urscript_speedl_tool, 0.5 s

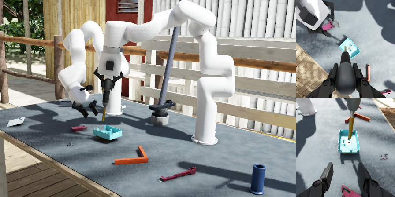R -276 412 1442, 60 62 -51, -64 -1 -77, 58. L -176 248 1338, -12 99 12, 99 10 12, 35. Camera 518, 1 22 97, 100 -4 0

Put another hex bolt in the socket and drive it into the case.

speedl(in_tool([-0.134, -0.060, -0.175, 0.01, -0.43, 0.00]), a=5) # right
rq_move(227) # right
speedl(in_tool([-0.007, -0.017, -0.016, 0.18, 0.28, -1.10]), a=5) # left
rq_move(255) # left
